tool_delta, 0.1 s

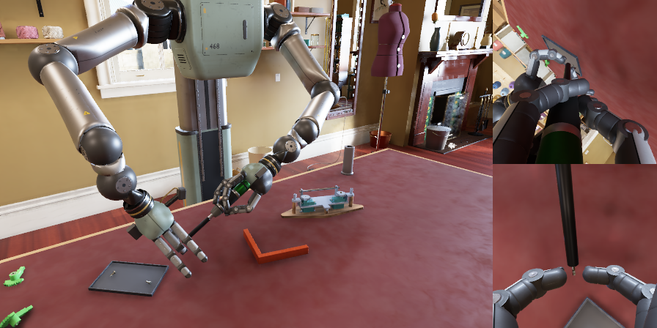R -171 456 660, 42 87 27, 54 0 -84, 15, tips 0 -17 129, 23 100 132, 0 15 130, -23 103 129. L -58 388 727, -70 49 -52, 69 63 -35, 22, tips 0 10 145, 23 5 140, 0 -30 149, -23 1 142. Base. Camera 1256, -1 35 94, 100 2 0

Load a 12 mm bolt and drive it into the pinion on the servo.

R499500493500500500501t500499500i500504496m500500500r500500500 L500500500500500500485t500477488i500499500m500539485r500500500 B500500500
